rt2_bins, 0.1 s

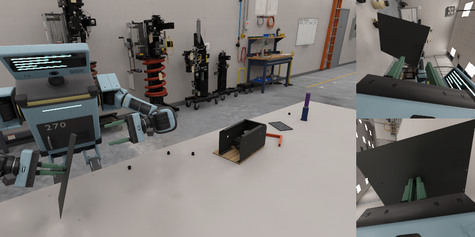R 583 -33 213, 3 93 -37, 29 -36 -89, 7. L 558 146 292, -2 -100 -5, -28 -4 96, 57. Base. Camera 1345 35 624, -84 42 -35, 46 88 -4

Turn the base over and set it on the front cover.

0 129 119 132 118 111 137 255 128 128 129 130 116 128 113 128 128 128
